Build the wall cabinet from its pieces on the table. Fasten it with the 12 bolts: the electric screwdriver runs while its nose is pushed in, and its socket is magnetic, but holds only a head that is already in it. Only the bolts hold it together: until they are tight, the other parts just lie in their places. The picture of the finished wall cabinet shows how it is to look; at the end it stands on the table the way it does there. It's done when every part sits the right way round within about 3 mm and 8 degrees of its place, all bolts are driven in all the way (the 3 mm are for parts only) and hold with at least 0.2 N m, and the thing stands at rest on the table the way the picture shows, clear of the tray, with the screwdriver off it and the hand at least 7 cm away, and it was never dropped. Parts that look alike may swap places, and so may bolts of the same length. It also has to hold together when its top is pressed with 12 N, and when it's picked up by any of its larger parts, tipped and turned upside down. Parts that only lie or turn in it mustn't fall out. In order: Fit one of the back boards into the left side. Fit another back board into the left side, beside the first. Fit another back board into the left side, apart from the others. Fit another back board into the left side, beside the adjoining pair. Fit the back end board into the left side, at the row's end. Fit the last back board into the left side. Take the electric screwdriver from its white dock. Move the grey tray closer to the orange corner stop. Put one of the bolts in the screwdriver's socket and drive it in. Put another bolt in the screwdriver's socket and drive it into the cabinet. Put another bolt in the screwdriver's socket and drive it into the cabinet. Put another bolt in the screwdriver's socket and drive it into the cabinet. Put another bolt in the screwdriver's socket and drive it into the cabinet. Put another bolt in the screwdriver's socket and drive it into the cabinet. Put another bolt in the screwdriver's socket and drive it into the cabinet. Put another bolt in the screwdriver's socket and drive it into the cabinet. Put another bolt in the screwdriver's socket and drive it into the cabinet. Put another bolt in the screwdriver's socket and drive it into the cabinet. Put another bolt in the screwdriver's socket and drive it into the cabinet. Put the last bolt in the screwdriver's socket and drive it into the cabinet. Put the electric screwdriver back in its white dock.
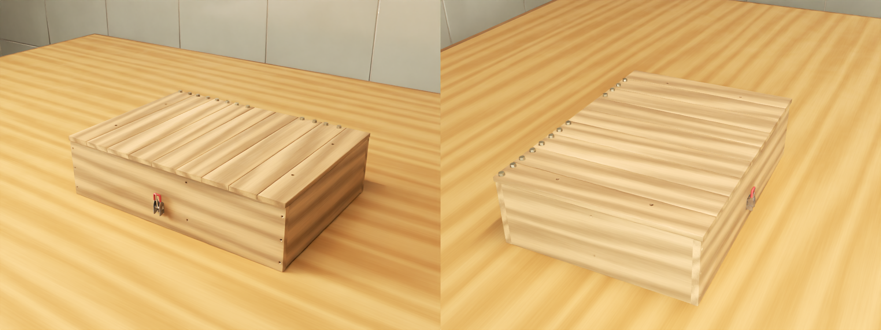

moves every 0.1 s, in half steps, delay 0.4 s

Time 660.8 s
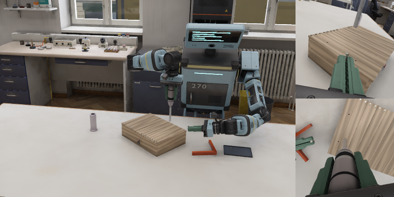C522 R537656628499600498404500527032e488622685 L559695618405517525526500597002e667695657

R532500489
R511506495
hold
R500502500
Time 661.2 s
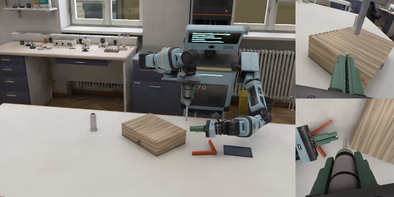C522 R557653621499600498404500527032e505618675 L560695618405515526526499596002e668696657

R500500500
hold
hold
hold
